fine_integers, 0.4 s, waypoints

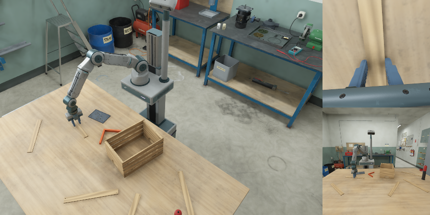R 652 -111 13, 0 0 -100, -97 23 0, 33. Base. Camera 1237 1144 1351, -58 -45 -68, -63 78 2
65217,-11142,1342,-19483,24597,-39,3276,0,0,0

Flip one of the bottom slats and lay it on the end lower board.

65164,-11028,2424,-19481,24593,-50,2246,1,0,-4
